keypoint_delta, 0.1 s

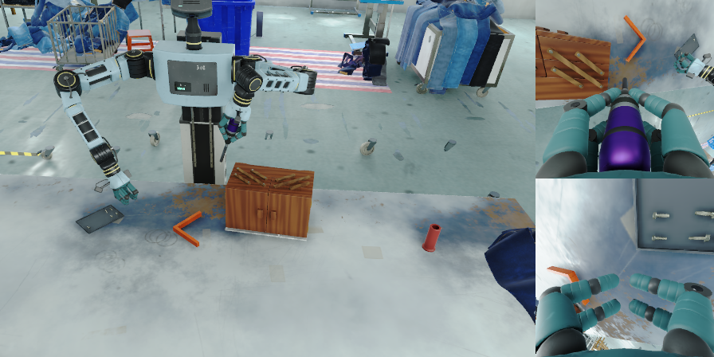R -479 1028 1319, 44 87 -22, -58 46 67, 10, tips 19 -13 109, 19 13 109, -19 13 109, -19 -13 109. L -98 706 1311, -28 96 8, -96 -28 0, 9, tips 18 12 129, 19 -13 130, -19 -6 129, -19 6 130. Base. Camera 1832, 3 56 83, 100 -5 0

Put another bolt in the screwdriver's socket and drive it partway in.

R484501492469514496493502504t500500500i500500500m500501500r500500500 L545497495527509496511501496t498474484i506541465m508523485r508474482 B500500500
